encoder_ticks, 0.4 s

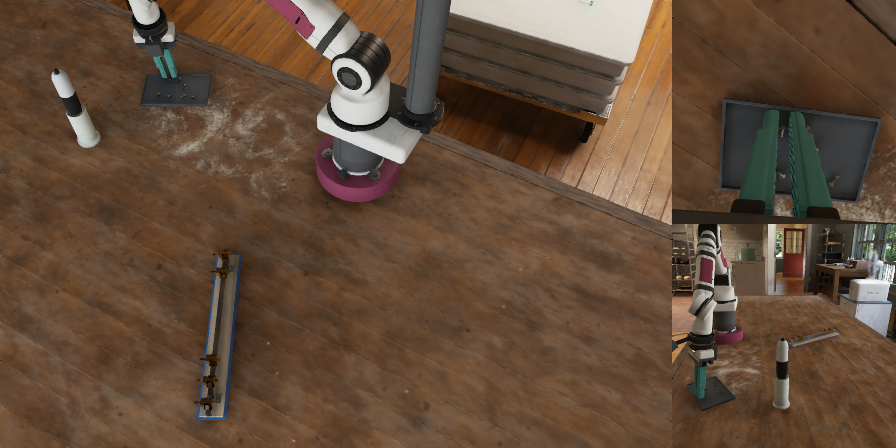R joints 89 54 81 -23 48 -126, -24 -494 784, -12 -6 -99, -52 85 1, 9. Camera 763 382 1848, -48 -27 -84, -49 87 -1
3066,2663,2970,1788,2599,611,9

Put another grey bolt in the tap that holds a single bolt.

3066,2670,2968,1789,2591,615,10
